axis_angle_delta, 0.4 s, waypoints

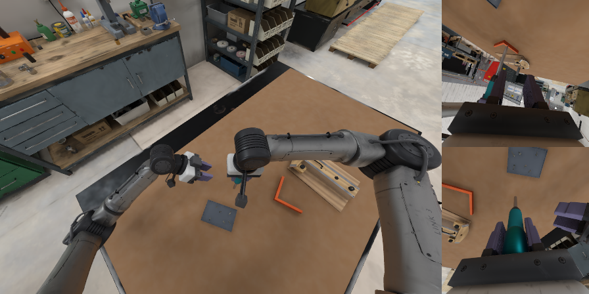R 391 -62 299, 0 3 -100, -1 100 3, 35. L 424 53 229, 0 -75 -66, 98 14 -17, 34. Base. Head 0 60. Camera 227 0 762, 50 0 -87, 0 -100 0

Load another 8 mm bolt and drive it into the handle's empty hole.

right position: -0.2 0.1 -1.6; rotation: -1.00 0.02 -0.02 1.5; gripper: 0.0
left position: -0.5 -1.4 -2.6; rotation: -0.19 0.77 0.61 27.8; gripper: 0.6
base: 0.0 0.0 0.0
